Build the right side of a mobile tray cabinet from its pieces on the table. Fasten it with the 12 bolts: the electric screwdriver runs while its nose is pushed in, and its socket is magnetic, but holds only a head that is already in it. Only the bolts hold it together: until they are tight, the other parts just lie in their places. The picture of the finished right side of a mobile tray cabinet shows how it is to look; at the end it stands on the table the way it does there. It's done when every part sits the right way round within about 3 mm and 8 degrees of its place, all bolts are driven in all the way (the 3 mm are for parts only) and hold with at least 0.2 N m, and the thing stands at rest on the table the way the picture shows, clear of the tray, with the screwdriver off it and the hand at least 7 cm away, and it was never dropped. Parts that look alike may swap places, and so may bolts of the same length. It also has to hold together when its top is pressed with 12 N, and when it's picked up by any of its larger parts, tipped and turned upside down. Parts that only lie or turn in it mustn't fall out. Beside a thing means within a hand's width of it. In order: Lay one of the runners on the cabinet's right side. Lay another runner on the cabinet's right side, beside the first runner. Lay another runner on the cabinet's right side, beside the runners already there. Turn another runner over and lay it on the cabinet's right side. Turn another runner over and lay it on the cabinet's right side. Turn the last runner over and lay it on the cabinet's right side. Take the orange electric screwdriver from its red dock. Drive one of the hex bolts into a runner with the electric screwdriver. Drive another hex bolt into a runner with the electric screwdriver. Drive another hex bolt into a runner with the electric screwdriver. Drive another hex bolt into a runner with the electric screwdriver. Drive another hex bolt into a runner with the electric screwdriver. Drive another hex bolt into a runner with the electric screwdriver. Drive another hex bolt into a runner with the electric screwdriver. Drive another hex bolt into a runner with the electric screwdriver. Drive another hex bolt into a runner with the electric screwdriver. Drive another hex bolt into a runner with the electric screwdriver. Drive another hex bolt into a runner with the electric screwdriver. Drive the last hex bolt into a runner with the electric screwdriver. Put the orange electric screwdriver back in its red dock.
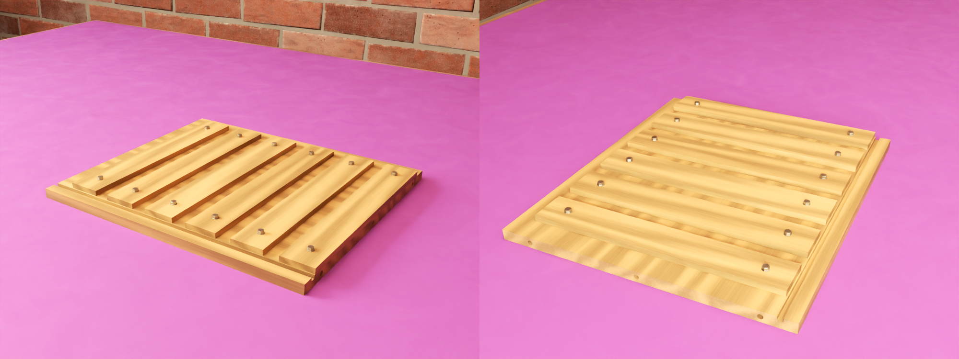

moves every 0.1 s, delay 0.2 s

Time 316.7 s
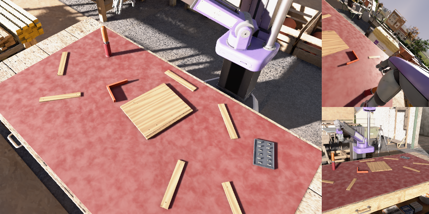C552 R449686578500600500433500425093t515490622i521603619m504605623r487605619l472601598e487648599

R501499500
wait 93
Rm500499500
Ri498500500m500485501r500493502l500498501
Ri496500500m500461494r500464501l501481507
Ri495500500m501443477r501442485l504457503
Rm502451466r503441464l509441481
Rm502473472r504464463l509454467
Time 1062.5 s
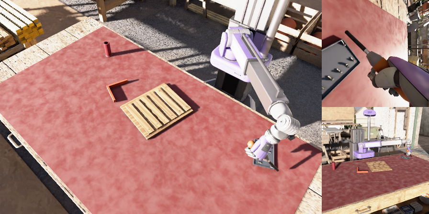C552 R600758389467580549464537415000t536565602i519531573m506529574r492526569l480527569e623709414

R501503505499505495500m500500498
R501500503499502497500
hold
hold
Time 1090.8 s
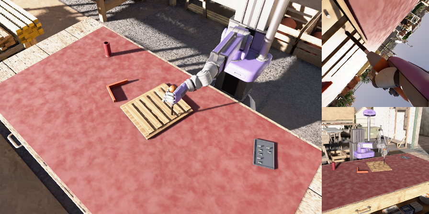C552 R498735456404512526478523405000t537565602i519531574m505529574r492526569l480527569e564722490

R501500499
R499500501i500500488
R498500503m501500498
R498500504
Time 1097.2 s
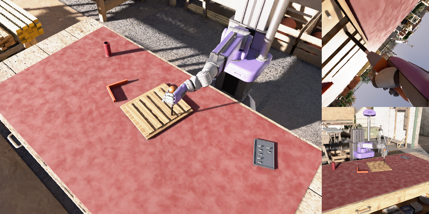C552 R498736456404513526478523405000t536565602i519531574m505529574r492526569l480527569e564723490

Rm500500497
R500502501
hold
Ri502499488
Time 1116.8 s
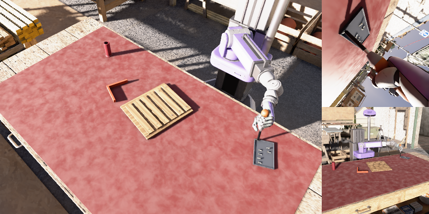C552 R604738410410518460542512410000t536565602i519531573m506529574r492526569l480527569e633725480

R510494484514495507500m500500498
R512495483515494508500
R513496484516493508500
R514499486515492508500m499500498
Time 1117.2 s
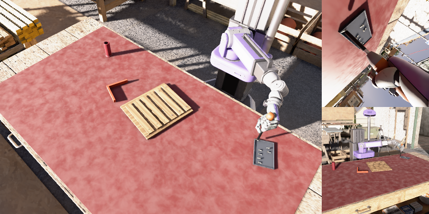C552 R608736404411515458545532417000t536565602i519531573m506529574r492526569l480527569e636720472

R515502487515491508500
R516504488515491508500i502499488
R517504488515490508500
R518505490514489507500
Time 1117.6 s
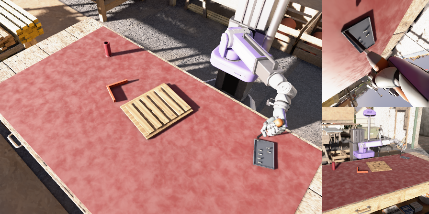C552 R614737398414513451548554431000t536565602i519531573m505529574r492526569l480527569e639717465

R518506492514488507500i501499488
R518508495513488506500
R518510496513488506500t498504498
R518510497513487506500m501500498
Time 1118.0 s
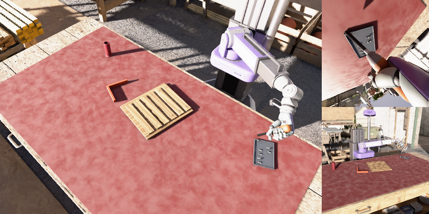C552 R621740394421513440550571450000t536565602i519531573m505529574r492526569l480527569e643715460

R518510498513486506500
R518510501512486506500
R519510503512485505500
R520510504511485505500
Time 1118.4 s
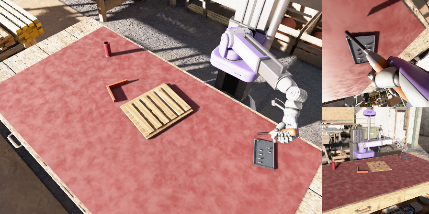C552 R629745393431517429549582472000t536565602i519531573m506529574r492526569l480527569e646715458

R519510504510485505500
R519511506510484505500
R519510507510484505500
R517508507508486504500
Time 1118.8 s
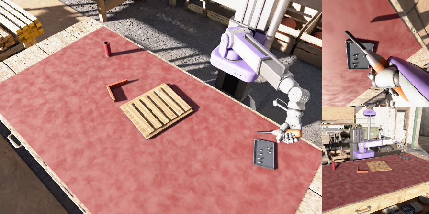C552 R637750394446522419546589494000t536565602i519531573m506529574r492526569l480527569e648716459

R514506506507488503500i500499488m499500498
R510504505505491501500
R506502503503494500500
R503500501502497500500
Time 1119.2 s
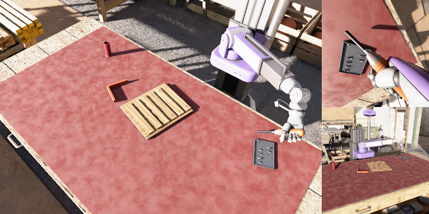C552 R643753396457527414541591508000t536565602i519531573m505529574r492526569l480527569e650717459

R501499501
hold
hold
hold
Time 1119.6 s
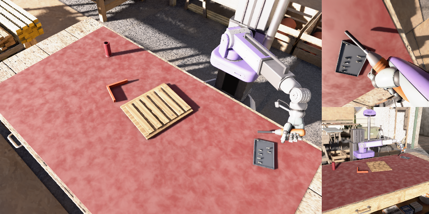C552 R645754396461528412540591511000t536565602i519531573m506529574r492526569l480527569e650717459

Ri501499488m501500497
hold
hold
hold
Rm500500498r499503485
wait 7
Rr500503484
hold
hold
hold
hold
hold
R500499500501500501500
R500500497
R501502491502500502500
R501505484503500504500m499500498
R502508478504500506500
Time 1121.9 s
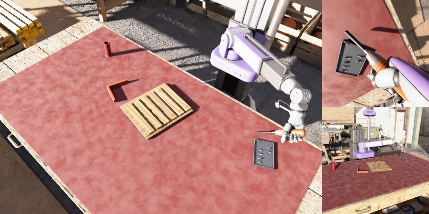C552 R645755394460528413539591512000t536565602i519531573m506529574r492526569l480527569e650718457

R503509477504500506500
R503507480503500505500
R502504487502500503500
R500502494i502498488m501500498
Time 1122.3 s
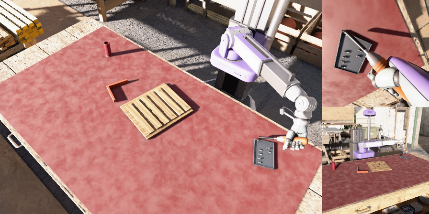C552 R646758385458528414531594516000t536565602i519531573m505529574r492526569l480527569e655720447

R499502498r500503484
R498503500
R498503501
R498503502i501499488
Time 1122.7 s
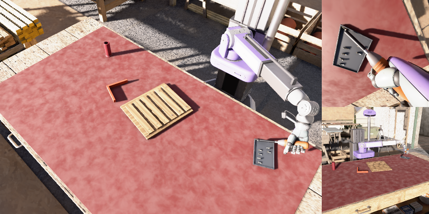C552 R646760383457528414530594516000t536565602i519531574m506529574r492526569l480527569e655721445

R499502502
R499501502
R500500503
R500500504
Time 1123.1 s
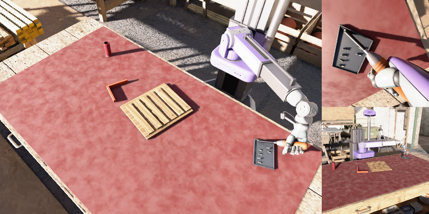C552 R646761384457528414530594516000t536565602i519531574m506529574r492526569l480527569e655723445

Rm500499498
R500499503t498504498
Ri500499488
R500498502
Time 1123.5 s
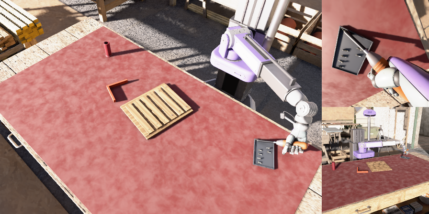C552 R646762384458529414530594516000t536565602i519531574m506529574r492526569l480527569e655723446

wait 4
Rm500500497
Ri501499488
hold
R501499501
R500500501
R499499501t498505497
R498499502
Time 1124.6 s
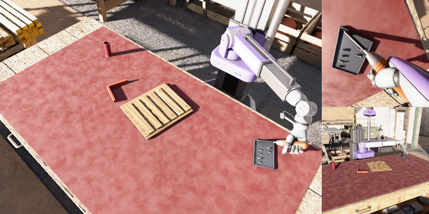C552 R646762385458528414530594517000t536565602i519531574m506529574r492526569l480527569e655723446

R497499502
hold
R497499502m499501498
R499500502504498497500
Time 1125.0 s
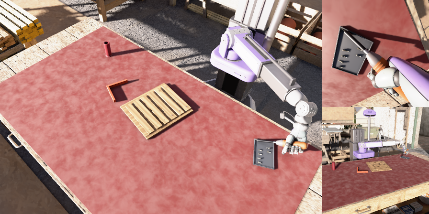C552 R646762385458529414530594517000t536565602i519531574m506529574r492526569l480527569e655723446

R500503503509495495500
R501503503509495494500m500500498
R500501502
Rm501500498
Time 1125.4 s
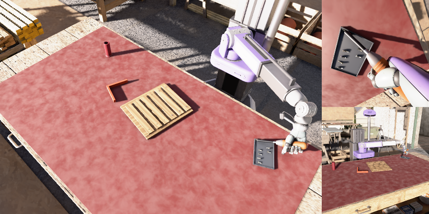C552 R646763385462536415532592525000t536565602i519531574m505529574r492526569l480527569e652721443

Ri501500488
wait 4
R500499501
R502499500
R505499499501499498500t498506497m500499498
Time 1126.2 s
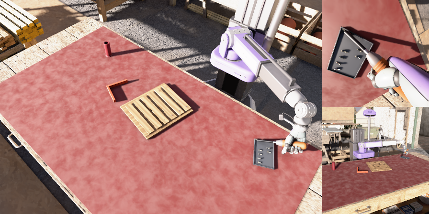C552 R646764385463539416533590528000t536565602i519531574m506529574r492526569l480527569e652721443

R506501500506496496500
R504502501510494493500
R500501503508495494500
R496500503
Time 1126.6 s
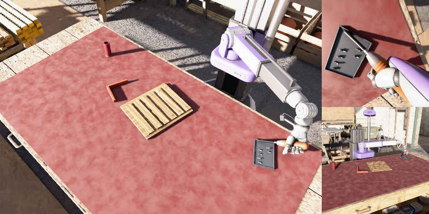C552 R648764385466542416534589531000t536565602i519532573m506529574r492526569l480527569e652720441

R496499503
R497499502501499498500m500500497
R499501503506496496500
R501503503509494494500
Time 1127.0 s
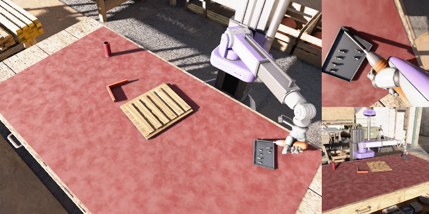C552 R647765385471550418536585539000t536565602i519532573m506529574r492526569l480527569e649719439

R504502501507496495500
R505501499505498496500
R506502500507496495500
R504502502510493493500
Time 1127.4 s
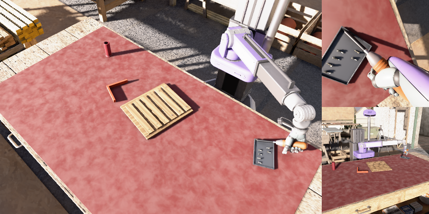C552 R649767386478559422537579549000t536565602i519532573m505529574r492526569l480527569e648717434

R500501504508495494500i501499489m500500498
R496500504
R495499503
R496499502501499498500
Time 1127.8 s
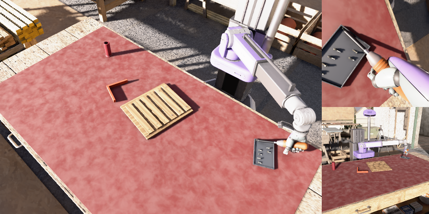C552 R650768387486568428538571559000t536565602i519532573m505529574r492526569l480527569e645717430

R499501503505496495500
R501502504509494493500r500503483
R504501501
R506501499504497496500
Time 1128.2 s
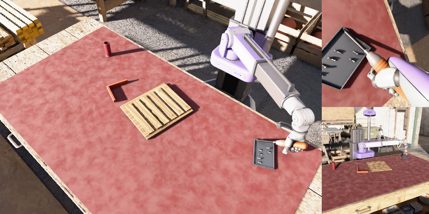C552 R650768388489571430538568563000t536565602i519532573m505529574r492526569l480527569e644716429

R507501500507495495500
R506501503511493493500
R501501504508495494500t497506496
R496500505503498496500
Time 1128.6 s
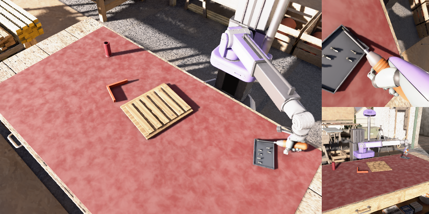C552 R652770388498579439537557573000t536565602i519532573m505529574r492526569l480527569e642716421

R495499504
R496499502501499498500
R499500503505497495500
R500500505508495493500t498505497
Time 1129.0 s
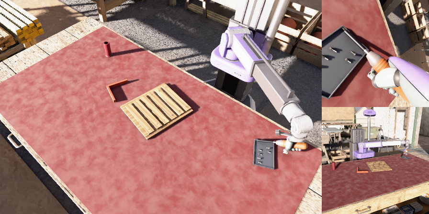C552 R652770390502583444536552578000t536566602i519532573m505529574r492526569l480527569e640716420

R501498504506496494500
R502496502503498497500
R501494501
R501493501r499503483
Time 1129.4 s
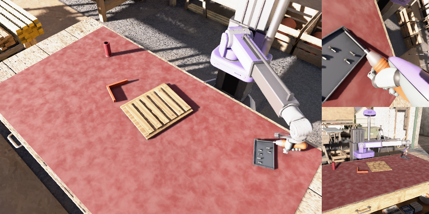C552 R653770391509587451535543583000t536566601i519532573m505529574r492526569l480527569e639717416

R500492501
R498491502499500499500
R496491504499500498500
R493491509498500497500
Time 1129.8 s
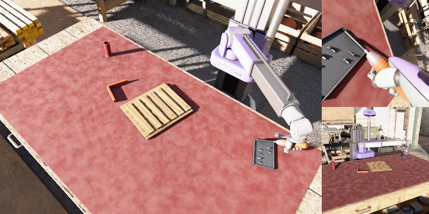C552 R653769391510587452535542584000t536566601i519532573m505529574r491526569l480527569e638715416

R488489515498500496500
R485487520497500495500r500503483
R486488518498500495500
R491490512498500496500t498504498
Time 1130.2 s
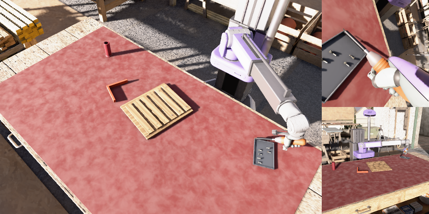C552 R651766394513585450537543582000t536566601i519532573m505529574r491526569l480527569e634713420

R495494506i502498489
hold
hold
hold
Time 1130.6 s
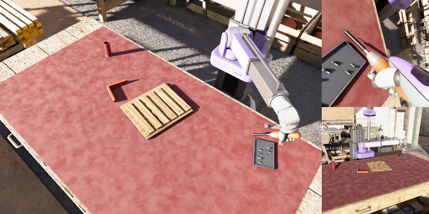C552 R647762398518583447539543581000t536565602i519531574m505529574r492526569l480527569e628711427

Ri501499489m501500498
hold
hold
Rm500500498
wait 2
Ri500499488
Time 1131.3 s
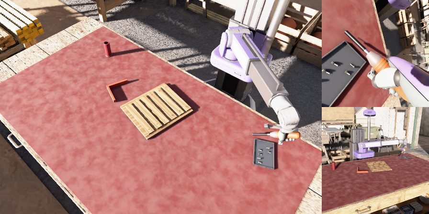C552 R647763398518583447539543581000t536565602i519531574m506529574r492526569l480527569e628711426

hold
hold
hold
Rm499500498
hold
hold
Rl502500484
hold
Ri501499488
hold
Rm501500498l503500484
Rr500503483
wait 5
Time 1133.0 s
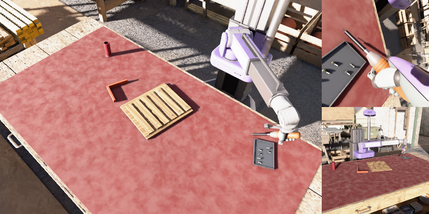C552 R647763398518583447539543581000t536565602i519531574m506529574r492526569l480527569e628711426

hold
Rm500500498
hold
Rl503501484
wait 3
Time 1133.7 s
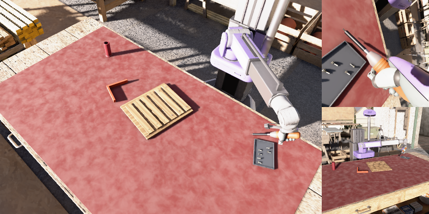C552 R647763398518583447539543581000t536565602i519531574m506529574r492526569l480527569e628711426

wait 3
Ri502499488
Rm499500498
hold
Rt499504498i501499488
R499497501m500500498l503500483
R497495500501501501500
R494493500501503502500t498505497
R488493499501507503500
R481495497501511505500m501500498
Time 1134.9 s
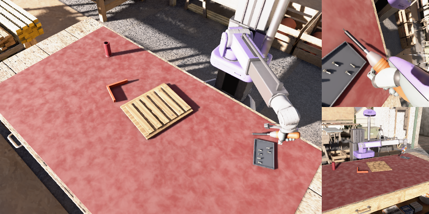C552 R646762398517583447540543581000t537565602i519531574m505529574r492526569l480527569e628711426

R472497496501515506500
R465499495501517507500
R460499496500519508500
R459499497500519508500i500499488
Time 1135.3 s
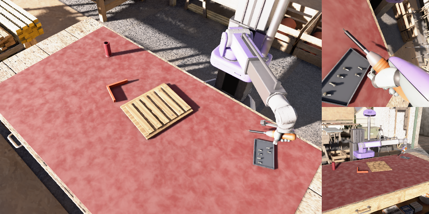C552 R635761396500585447551546573000t537565602i519531574m506529574r492526569l480527569e623709426

R458500499500520507500
R456500499500520507500
R457499499500520507500
R456497500500519508500t497505497l502500483
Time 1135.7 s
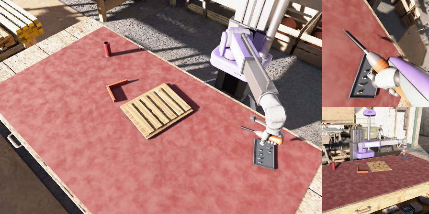C552 R618762395479583449564551557000t537565602i519531574m506529574r492526569l480527569e614709427

R455496501499519508500
R452497502499520507500m499500498
R452496505499520507500
R452495508498519507500
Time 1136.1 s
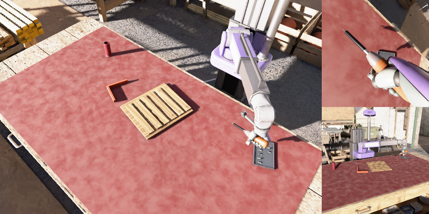C552 R601761394460580456571558541000t536565602i519531574m506529574r492526569l480527569e607709427

R454493511498519507500i501499488
R453492512498519506500l503500483
R452491513497520506500t498504498
R450491515497520507500m501500498
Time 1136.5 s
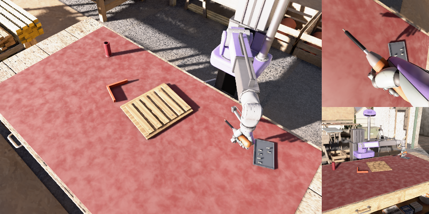C552 R582760397443575467574565520000t536565602i519531574m505529574r492526569l480527569e596709429

R451491517497519507500
R452490518497519507500
R453489520496519506500
R454489521496519506500
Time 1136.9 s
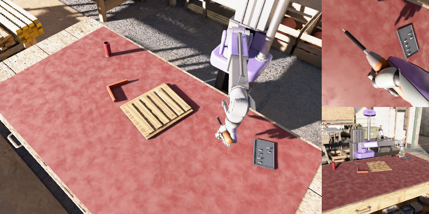C552 R559757404428568482569572495000t536565602i519531574m506529574r492526569l480527569e582707435

R455488523496519507500
R455487525495519507500
R457486528495519507500
R458485530495519507500
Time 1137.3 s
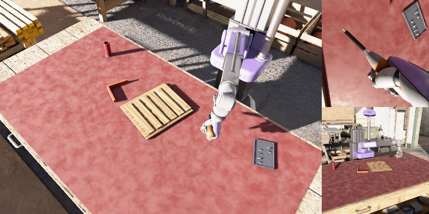C552 R543753411421561496560576476000t536565602i519531574m506529574r492526569l480527569e573706439

R460485530495518507500
R462486531494518507500
R462488533494519507500
R462489534495519506500
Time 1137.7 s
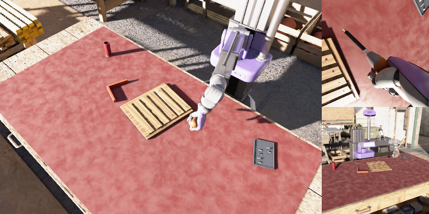C552 R524747425417553515542578454000t536565602i519531574m506529574r492526569l480527569e562703450

R462489533496519506500
R462489532496519506500m499500498
R464489533497520506500i502499488l504500483
R467489534498519505500
